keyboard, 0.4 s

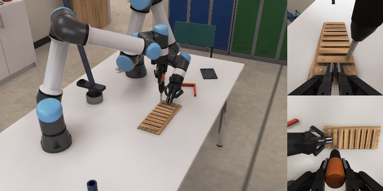R 84 822 1535, 2 100 0, -47 0 -88, 33. L 136 973 1554, -36 64 -68, -88 0 47, 8. Camera 1013, -1 52 85, 100 2 0

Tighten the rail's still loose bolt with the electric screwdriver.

R> x18
